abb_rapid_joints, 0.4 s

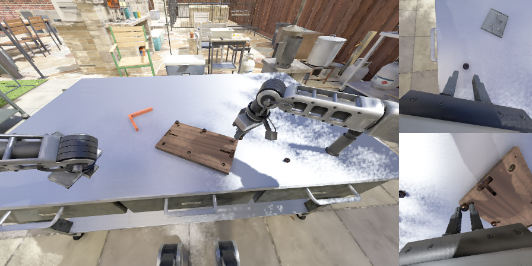R joints 78 49 -85 105 -105 75 28, 479 -177 74, 22 13 -97, -48 87 1, 19. L joints 102 64 -129 131 -130 98 144, 349 376 61, 20 61 -77, 95 -30 0, 33. Torso joints 334. Base. Head -2 45. Camera 121 -3 450, 71 -3 -71, -4 -100 0
T_ROB_R: MoveAbsJ [78.1,48.7,-84.7,105.4,-105.2,75.3,28.5], vmax, fine, tool0;
T_ROB_R: g_MoveTo 19.0;
T_ROB_L: MoveAbsJ [101.7,64.0,-128.6,130.6,-129.5,97.5,144.1], vmax, fine, tool0;
T_ROB_L: g_MoveTo 33.0;
Set_torso [334.1];
Set_base [0.0,0.0,0.0];
Set_head [-2.4,44.9];

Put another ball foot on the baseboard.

T_ROB_R: MoveAbsJ [76.9,45.1,-86.8,100.4,-107.6,72.5,30.1], vmax, fine, tool0;
T_ROB_R: g_MoveTo 15.1;
